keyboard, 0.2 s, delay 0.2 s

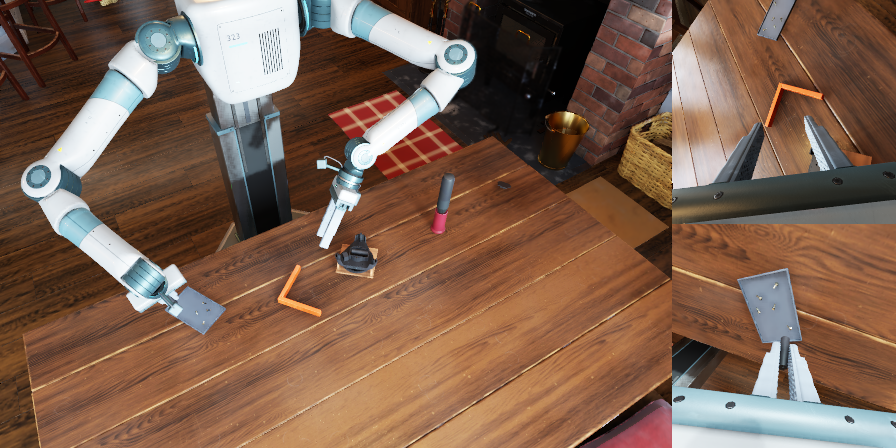R -465 1114 720, -11 91 39, -79 16 -59, 13. L -52 1048 869, -40 80 -45, -14 43 89, 62. Base. Camera 1220, -1 75 66, 100 2 0

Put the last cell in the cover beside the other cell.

R> d44 r8 w11 i6 e11 x13 L> a17 r9 s7 k9 e7 l3
